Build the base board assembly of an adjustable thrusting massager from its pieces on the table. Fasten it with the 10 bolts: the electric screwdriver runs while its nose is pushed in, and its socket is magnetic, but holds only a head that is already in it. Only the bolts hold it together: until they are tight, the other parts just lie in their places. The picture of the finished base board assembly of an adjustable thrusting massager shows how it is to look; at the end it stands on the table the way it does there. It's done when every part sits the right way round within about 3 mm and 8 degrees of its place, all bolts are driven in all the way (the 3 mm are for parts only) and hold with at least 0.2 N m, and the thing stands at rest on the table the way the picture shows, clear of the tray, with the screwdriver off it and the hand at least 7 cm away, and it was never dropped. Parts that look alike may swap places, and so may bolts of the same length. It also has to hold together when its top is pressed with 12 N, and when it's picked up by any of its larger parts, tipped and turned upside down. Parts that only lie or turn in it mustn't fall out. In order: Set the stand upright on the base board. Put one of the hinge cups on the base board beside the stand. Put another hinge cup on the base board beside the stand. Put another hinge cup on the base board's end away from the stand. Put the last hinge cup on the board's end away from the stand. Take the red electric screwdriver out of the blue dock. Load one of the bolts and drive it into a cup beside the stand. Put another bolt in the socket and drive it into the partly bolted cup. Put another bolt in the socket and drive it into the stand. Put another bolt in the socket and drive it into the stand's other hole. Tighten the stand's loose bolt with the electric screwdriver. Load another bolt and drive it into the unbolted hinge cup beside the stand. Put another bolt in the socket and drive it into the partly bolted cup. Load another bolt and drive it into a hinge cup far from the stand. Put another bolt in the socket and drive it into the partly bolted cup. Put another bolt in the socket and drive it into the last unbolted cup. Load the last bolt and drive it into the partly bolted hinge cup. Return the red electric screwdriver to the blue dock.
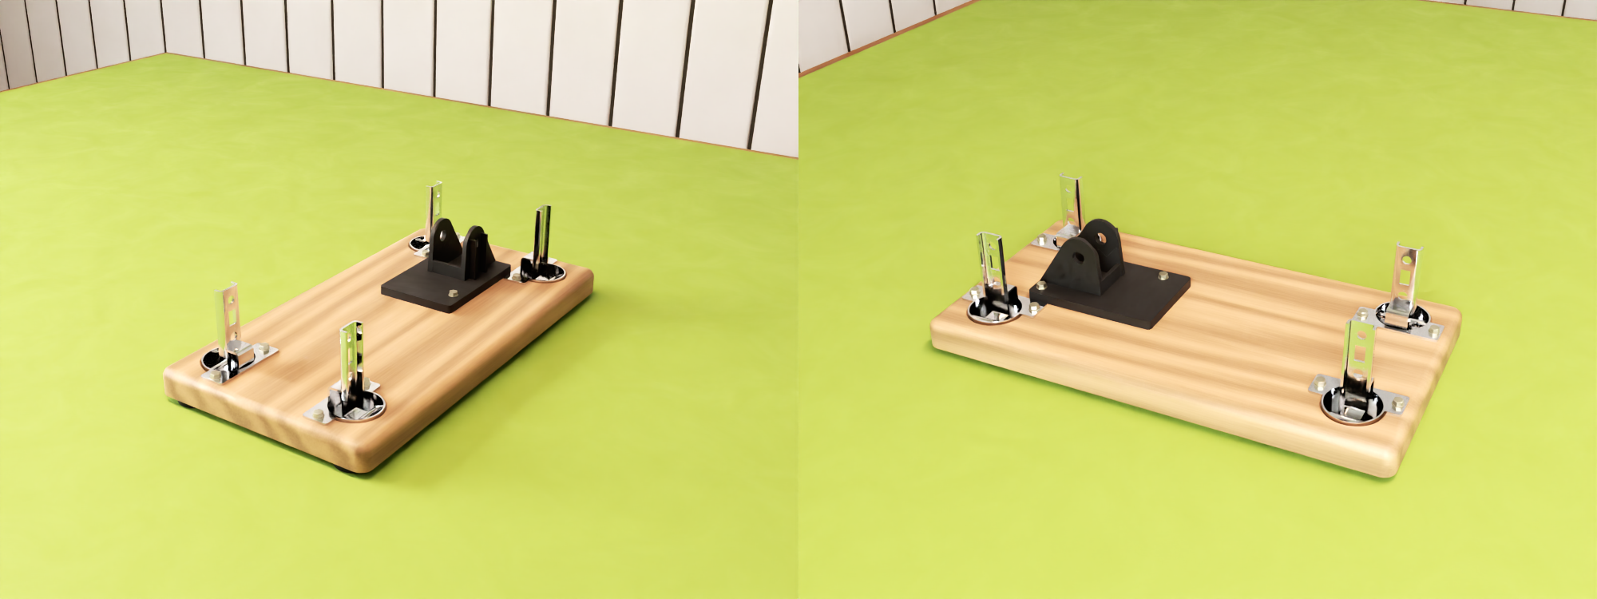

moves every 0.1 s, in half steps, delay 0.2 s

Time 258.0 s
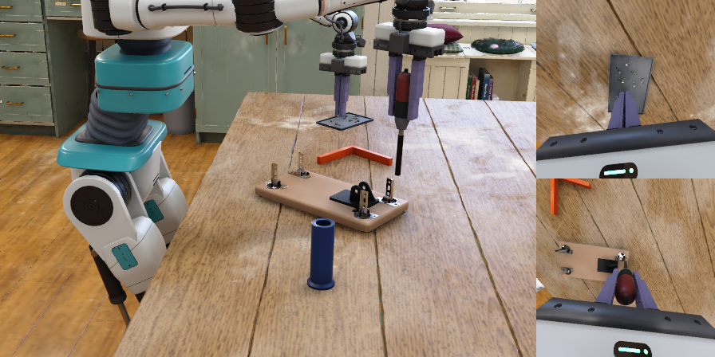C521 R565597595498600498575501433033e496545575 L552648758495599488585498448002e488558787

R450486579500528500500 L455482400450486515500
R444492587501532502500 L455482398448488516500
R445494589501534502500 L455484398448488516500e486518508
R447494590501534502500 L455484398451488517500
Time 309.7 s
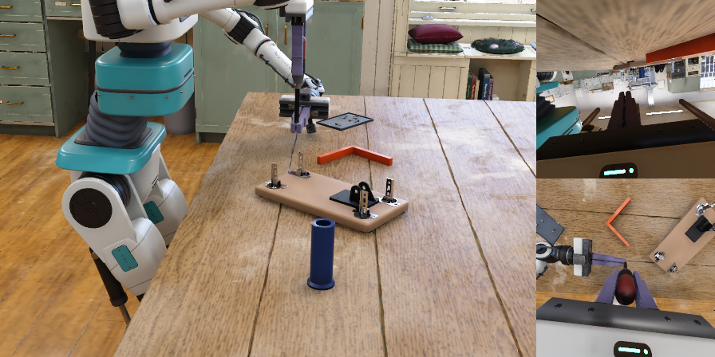C521 R518596676498600501482500402033e502537602 L516633675480504402598500480003e481589782

R503504503
R502508499
R499512498
R499512498
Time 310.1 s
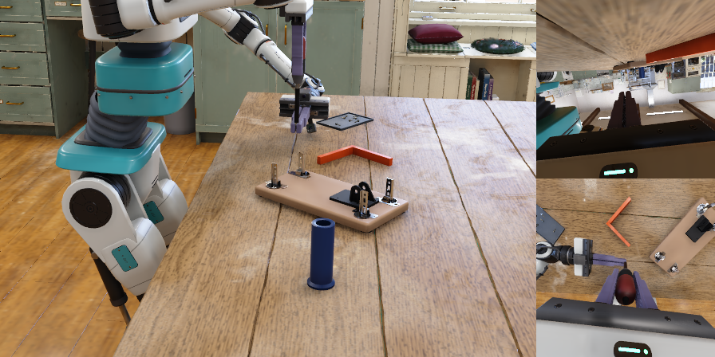C521 R518596676498600501482500402033e502537603 L516633675480504402598500480003e481589782

R502510499
R501510498
hold
R500508500
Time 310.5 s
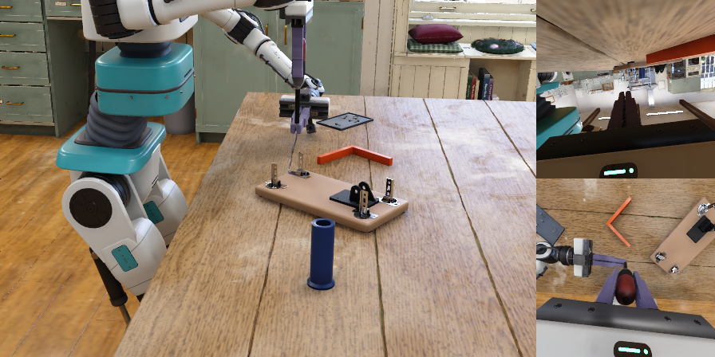C521 R518597676498600501482501402033e502538602 L516633675480505402598500480003e481589782

R501504502500500500500
R499502502
R498498501
R498496499
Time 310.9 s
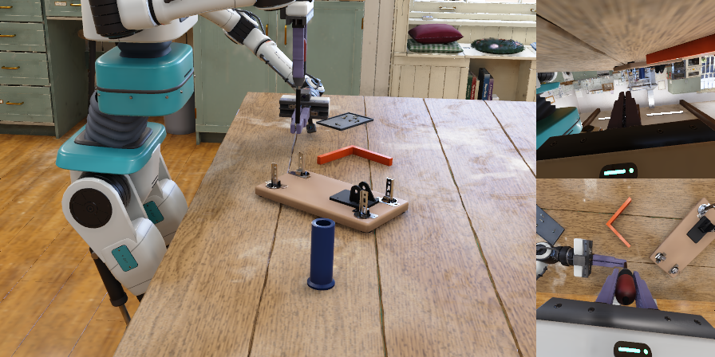C521 R518597676498600501482501402033e502538602 L516633675480504402598500480003e481589782

R499498498
R499500498
L500498500
hold
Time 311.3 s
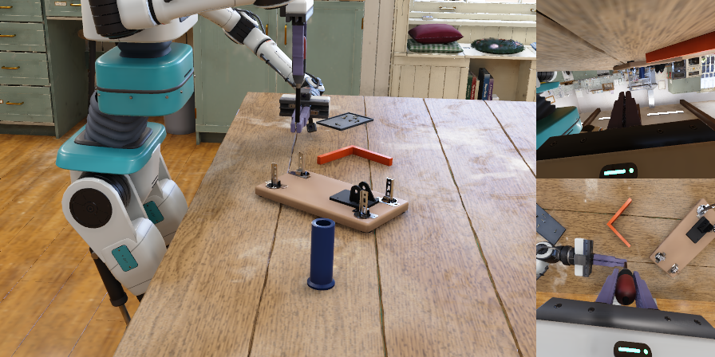C521 R518596676498600501482501402033e502537602 L516633674480504402598500480003e481589782

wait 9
R498500499
R498496499
R500494500
R500496500
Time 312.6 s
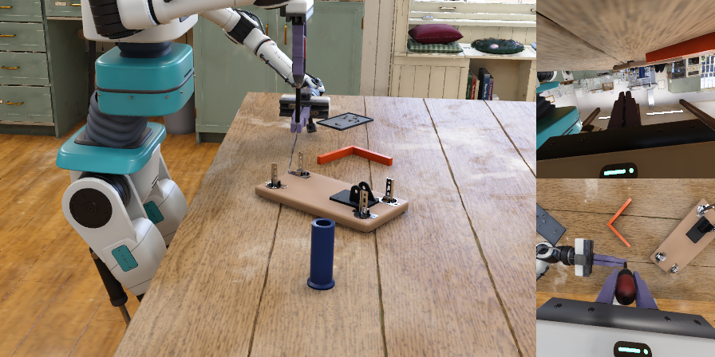C521 R518596676498600501482501402033e502537602 L516633674480504402598500480003e481589782

hold
hold
hold
hold
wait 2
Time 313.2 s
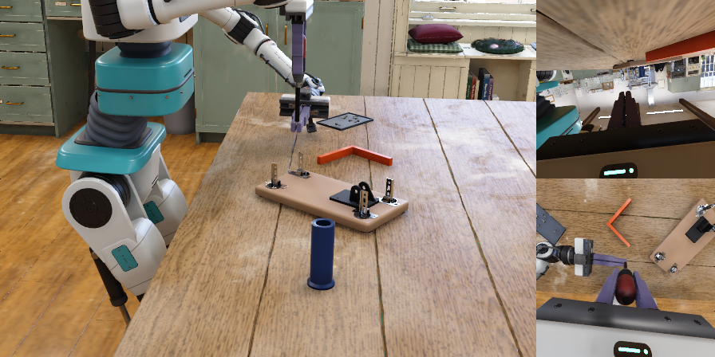C521 R518595676498600501482501402033e502537602 L516632674480503402598500480003e481589782

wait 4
R500496500
hold
hold
R498498501
hold
hold
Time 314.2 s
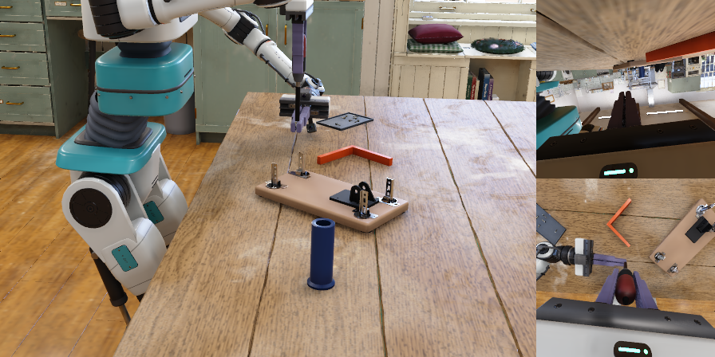C521 R518595676498600501482501402033e502537602 L516632674480503402598500480003e481589782

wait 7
R500492500
R500486500 L500500500502500501500
R498484501 L498502501512500499500e507476513
R498486501e496488501 L499502502526500495500
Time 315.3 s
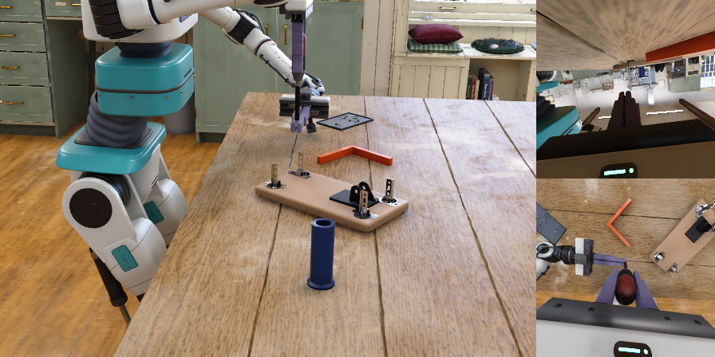C521 R518594676498600501482501402033e502537602 L516632674480504402598500480003e481589782

R500490500 L501500504522500496500
R500494500 L501500502510500497500
hold
hold
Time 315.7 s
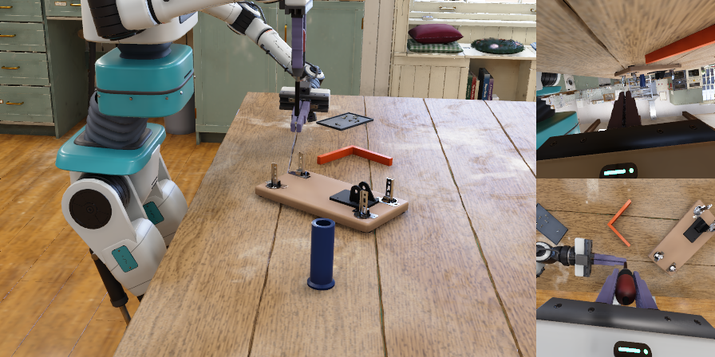C521 R518592676498600501482501402033e502535602 L516633675481517403598501480003e483582785

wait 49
R499504496
R496512493
R496514493
R499510498
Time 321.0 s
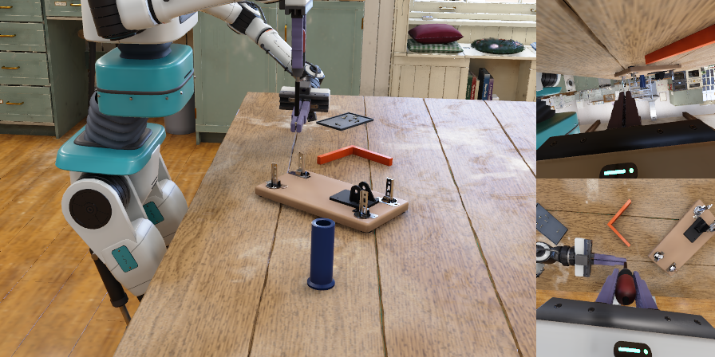C521 R517592676498600501482501402033e502535602 L516633675481518403598500480003e483582785

R500508500
R498506501
R498504501 L499498498488500503500
R501502502 L499498496474500505500
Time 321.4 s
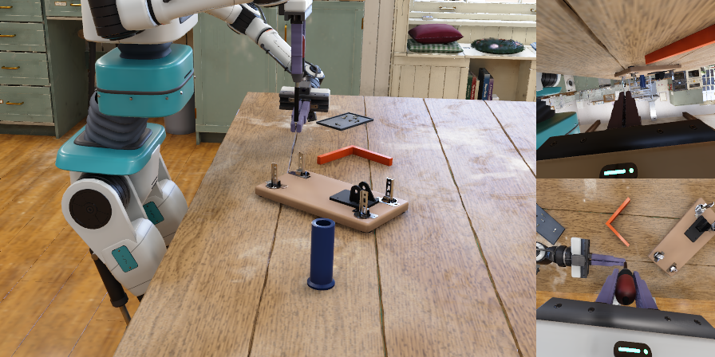C521 R517595675498600501482501402033e502536601 L516633675481518403598500480003e483582785

R501502502 L499498496476500504500
R499502502 L499498498
R499500502
hold
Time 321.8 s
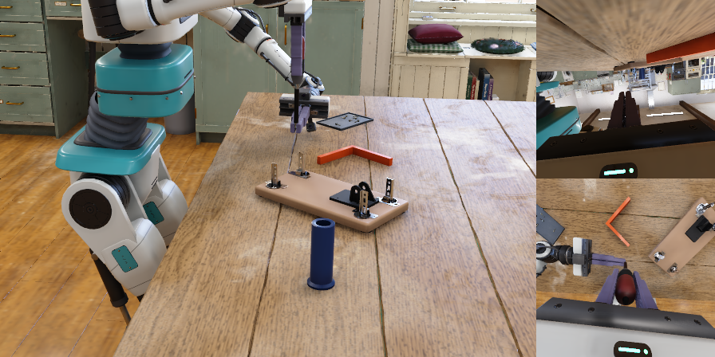C521 R517596676498600501482501402033e502537601 L516633675480504402598501480003e482588782

R501500502
R503500503
R502504501
R502508499
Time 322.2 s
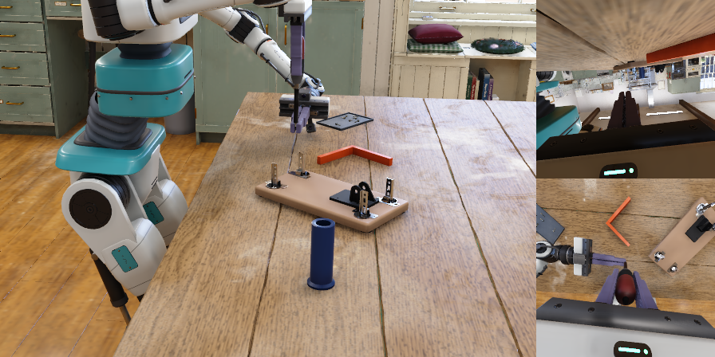C521 R517596676498600501482501402033e502537602 L516633674480504402598500480003e482588782

R501508498
R501508496
R501508496
hold
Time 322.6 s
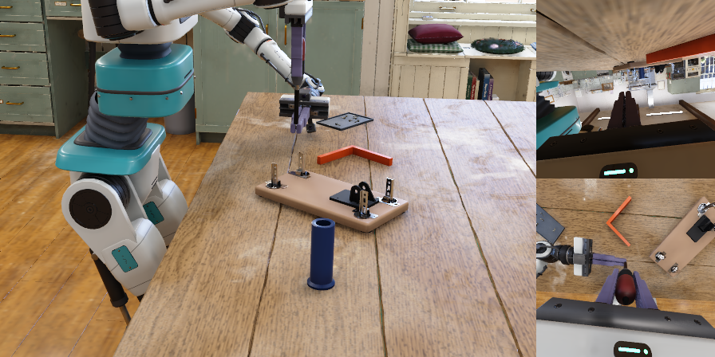C521 R517597676498600501482501402033e502537602 L516633675480504402598501480003e482588782

R502506499
hold
R502502499
R502498499
